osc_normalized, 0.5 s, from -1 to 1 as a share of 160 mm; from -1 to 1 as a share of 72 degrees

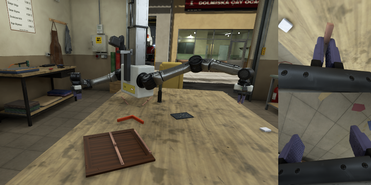R 492 -197 841, 0 0 -100, 0 100 0, 94. L -262 793 944, 0 0 -100, 26 -97 0, 8. Base. Camera 835 1209 1235, -56 -79 -25, -82 58 2

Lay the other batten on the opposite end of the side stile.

[0.000, 0.000, 0.000, 0.000, 0.000, 0.000, -1.00, 0.000, 0.000, 0.000, 0.000, 0.000, 0.000, 0.86, 0.014, -0.011, 0.242]
